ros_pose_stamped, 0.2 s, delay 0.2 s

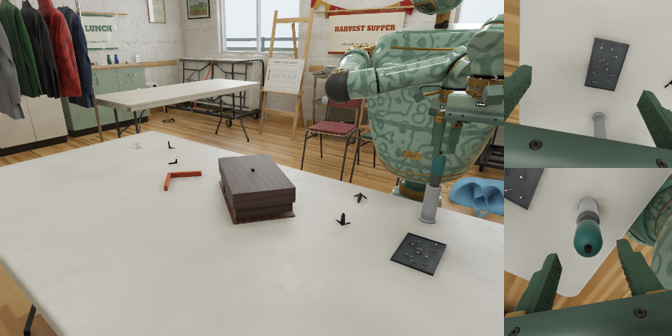R 268 103 233, 0 0 -100, -70 -71 0, 58. L 531 203 292, 0 0 -100, 0 -100 0, 110. Base. Camera 1270 286 515, -70 -61 -36, -65 76 -1
right_pose: {position: {x: 0.2680, y: 0.1033, z: 0.2327}, orientation: {x: -0.925, y: 0.379, z: 0.000, w: 0.000}}
right_gripper: {position: 0.0582}
left_pose: {position: {x: 0.5313, y: 0.2033, z: 0.2920}, orientation: {x: -1.000, y: -0.002, z: 0.000, w: 0.001}}
left_gripper: {position: 0.1100}
base: {forward: 0.0000, left: 0.0000, turn_left: 0.000}

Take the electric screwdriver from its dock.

right_pose: {position: {x: 0.2671, y: 0.1018, z: 0.1857}, orientation: {x: -0.925, y: 0.379, z: 0.000, w: 0.000}}
left_pose: {position: {x: 0.5313, y: 0.2030, z: 0.2920}, orientation: {x: -1.000, y: -0.002, z: 0.000, w: 0.001}}
base: {forward: 0.0000, left: 0.0002, turn_left: 0.000}
